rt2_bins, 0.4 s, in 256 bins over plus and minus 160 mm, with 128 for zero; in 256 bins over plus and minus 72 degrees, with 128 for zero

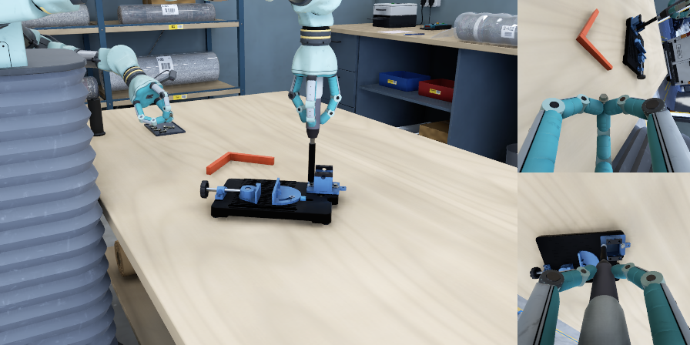R 621 -268 180, 0 0 -100, 34 -94 0, 22, tips 0 -19 145, 16 10 146, -16 9 146. L 433 146 107, 25 -78 -57, 21 -54 82, 1, tips 0 8 133, 8 -5 133, -7 -4 132. Base. Camera 49 -1140 438, 43 84 -34, 89 -46 -1

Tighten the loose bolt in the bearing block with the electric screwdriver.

0 128 128 123 128 128 128 242 128 128 128 128 128 128 128 128 128 128 128 128 128 128 128 255 128 128 128 128 128 128 128 128 128 128 128 128
